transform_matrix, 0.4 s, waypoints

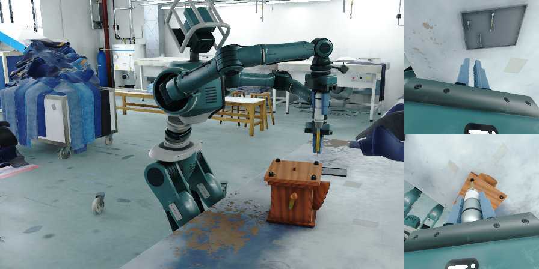R 587 -182 356, 3 4 -100, 77 -64 0, 31. L 521 200 106, 0 -14 -99, 97 -23 3, 11. Base. Camera 816 -1626 623, -41 88 -24, 91 42 -2
right matrix: 0.641 0.767 0.034 0.587 0.766 -0.642 0.035 -0.182 0.048 0.003 -0.999 0.356; gripper: 0.031
left matrix: 0.228 0.974 -0.001 0.521 0.964 -0.226 -0.138 0.200 -0.135 0.031 -0.990 0.106; gripper: 0.011
base: 0.000 0.000 0.000

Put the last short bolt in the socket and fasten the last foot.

right matrix: 0.641 0.766 0.034 0.587 0.766 -0.642 0.035 -0.182 0.049 0.003 -0.999 0.357; gripper: 0.000
left matrix: -0.075 0.997 0.001 0.519 0.997 0.075 -0.012 0.226 -0.012 0.000 -1.000 0.074
